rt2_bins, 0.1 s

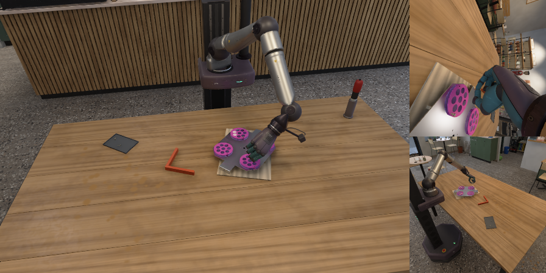R 627 50 85, -31 -48 -82, 84 -54 0, 0, tips 18 39 106, 19 52 108, 6 44 72, -10 41 64, -21 39 58. Base. Camera 1455 -187 877, -78 5 -62, 10 99 -4

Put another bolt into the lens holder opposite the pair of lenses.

0 128 129 127 121 132 128 255 128 128 128 128 128 128 128 128 128 128 128 128 128 128 128 128 128 128
